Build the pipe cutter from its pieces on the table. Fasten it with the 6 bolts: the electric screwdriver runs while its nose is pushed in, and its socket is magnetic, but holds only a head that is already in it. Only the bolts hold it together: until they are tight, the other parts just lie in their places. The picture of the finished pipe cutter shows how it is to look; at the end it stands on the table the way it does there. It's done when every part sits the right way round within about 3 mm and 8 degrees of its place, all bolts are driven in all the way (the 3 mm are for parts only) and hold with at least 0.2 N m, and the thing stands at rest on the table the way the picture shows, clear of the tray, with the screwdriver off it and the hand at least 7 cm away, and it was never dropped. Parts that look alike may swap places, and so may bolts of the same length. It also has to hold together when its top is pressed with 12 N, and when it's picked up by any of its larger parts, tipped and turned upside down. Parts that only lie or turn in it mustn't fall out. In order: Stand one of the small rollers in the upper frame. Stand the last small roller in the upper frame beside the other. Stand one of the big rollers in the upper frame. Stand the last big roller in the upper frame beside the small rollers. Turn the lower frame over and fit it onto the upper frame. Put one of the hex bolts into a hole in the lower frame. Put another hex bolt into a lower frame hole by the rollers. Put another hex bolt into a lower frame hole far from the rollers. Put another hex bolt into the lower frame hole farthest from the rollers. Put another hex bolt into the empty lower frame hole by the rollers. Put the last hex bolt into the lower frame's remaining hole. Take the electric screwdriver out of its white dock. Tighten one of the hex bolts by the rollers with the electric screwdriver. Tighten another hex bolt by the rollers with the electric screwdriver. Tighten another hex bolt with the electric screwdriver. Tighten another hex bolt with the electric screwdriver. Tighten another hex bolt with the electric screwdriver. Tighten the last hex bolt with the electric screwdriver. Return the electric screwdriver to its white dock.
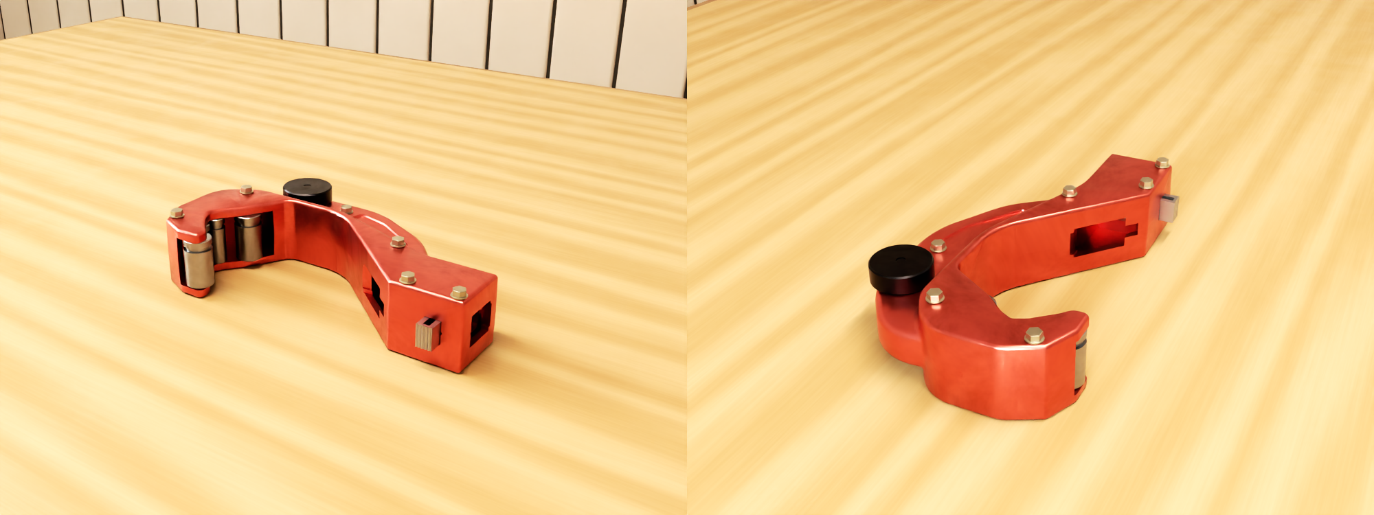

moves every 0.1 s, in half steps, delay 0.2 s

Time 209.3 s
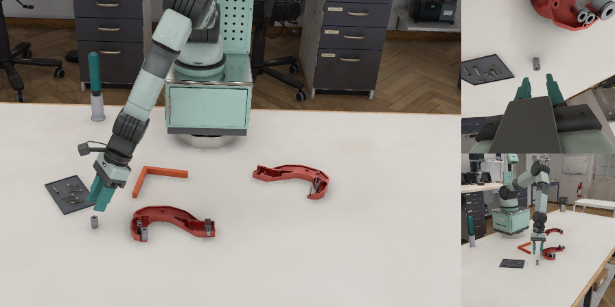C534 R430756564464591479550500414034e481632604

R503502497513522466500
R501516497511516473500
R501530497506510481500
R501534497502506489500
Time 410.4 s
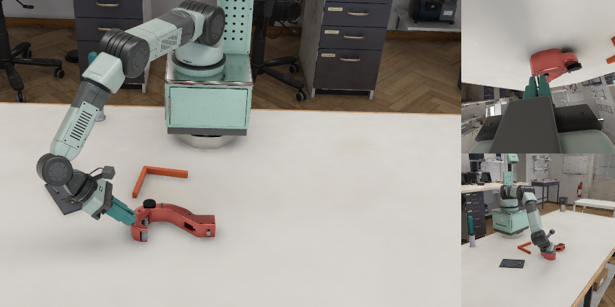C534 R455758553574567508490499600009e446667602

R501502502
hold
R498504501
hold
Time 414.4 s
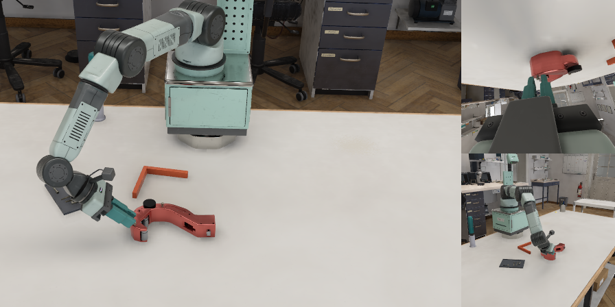C534 R455759553574567508490499600014e444668603

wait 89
R500498500
R500488500
R500476500
R502466499
R500460500501498502500
R489458510500496511500
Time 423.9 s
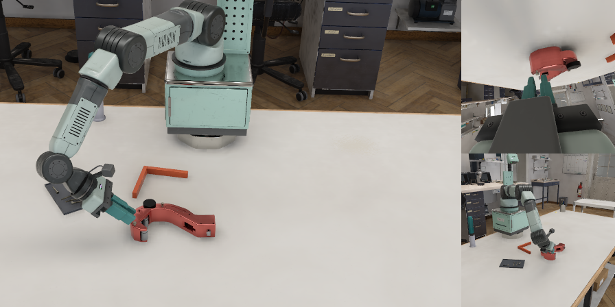C534 R455755553574567508490499600014e444666604

R476464521497494522500
R462480531494490536500
R453492536492486548500
R443504544490484555500
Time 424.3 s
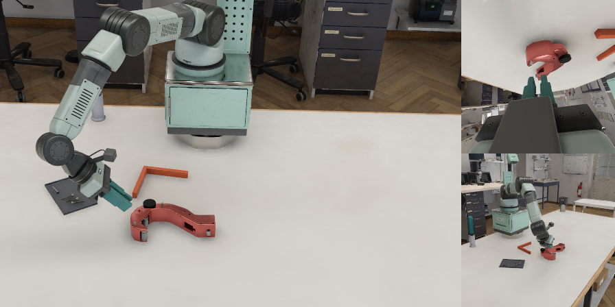C534 R451747556565575509487499599014e446654605

R438512548488482555500
R437516548486482556500
R438516546484482557503
R437514544482482557500
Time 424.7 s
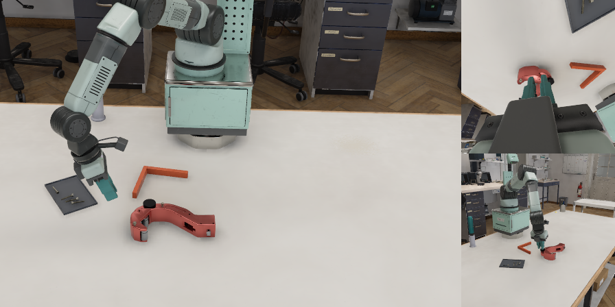C534 R439749566530595508476500597014e456637608

R436512542482484555500
R435514545478484557496
R436514546477484555500
R436514546476484551500
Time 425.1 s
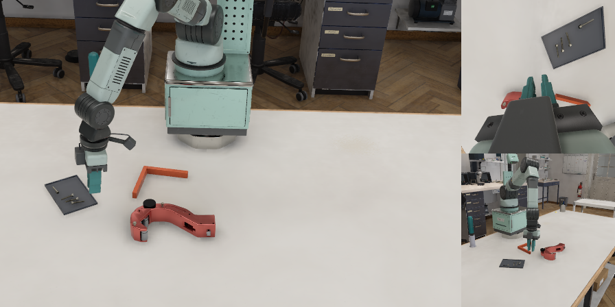C534 R425752576488599496464500593017e465627610

R438516546476482551500
R445524543475484547500
R455532535476486540500
R468538524482490528500
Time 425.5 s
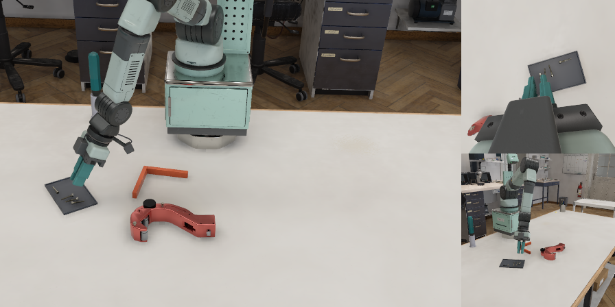C534 R412755586453585475452499588013e465627610

R483540512487494517500
R492534507
R499522503499500503500
R501512502
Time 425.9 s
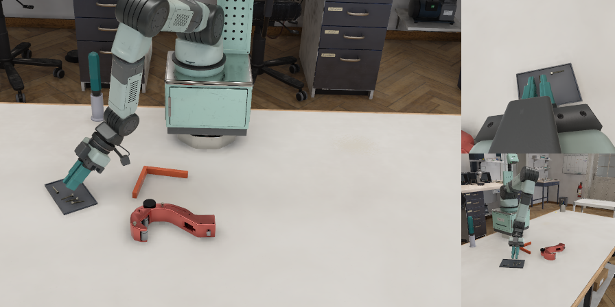C534 R406763591441571463447500585013e458641605

hold
hold
hold
hold
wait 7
